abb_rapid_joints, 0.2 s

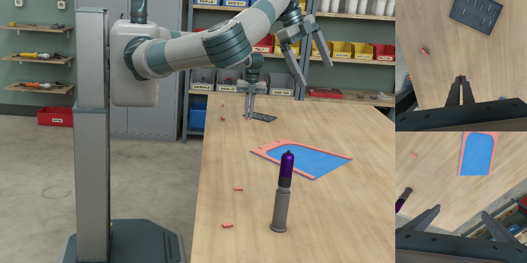R joints 120 63 -89 114 -94 98 -71, 595 -399 390, 48 -14 -87, 78 53 34, 128. L joints 85 42 -93 111 -96 85 -30, 559 197 61, 0 0 -100, 98 -18 0, 7. Torso joints 626. Base. Camera 55 -1655 632, 14 93 -33, 99 -13 6
T_ROB_R: MoveAbsJ [119.9,62.7,-89.1,114.3,-94.2,97.6,-71.0], vmax, fine, tool0;
T_ROB_R: g_MoveTo 128.0;
T_ROB_L: MoveAbsJ [85.3,42.0,-93.2,111.5,-95.7,85.2,-30.1], vmax, fine, tool0;
T_ROB_L: g_MoveTo 7.4;
Set_torso [626.3];
Set_base [0.0,0.0,0.0];

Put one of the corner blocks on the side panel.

T_ROB_R: MoveAbsJ [119.8,62.7,-89.1,114.2,-94.2,97.6,-71.0], vmax, fine, tool0;
T_ROB_L: MoveAbsJ [86.7,34.7,-92.6,106.9,-93.9,86.4,-46.7], vmax, fine, tool0;
T_ROB_L: g_MoveTo 0.3;
Set_base [0.0,-0.1,0.0];
